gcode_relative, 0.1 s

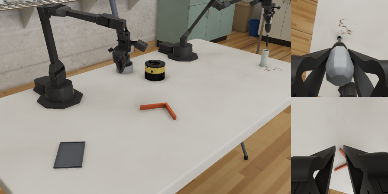R 331 -303 188, 0 0 -100, -52 85 0, 16. L 506 709 276, 10 6 -99, 25 -97 -3, 33. Camera 1310 -1138 703, -63 63 -45, 70 71 2

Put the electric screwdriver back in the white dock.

T2 G91 G1 X0.7 Y1.1 Z-3.9 A-0.2 B0.4 C0.0 S28.7
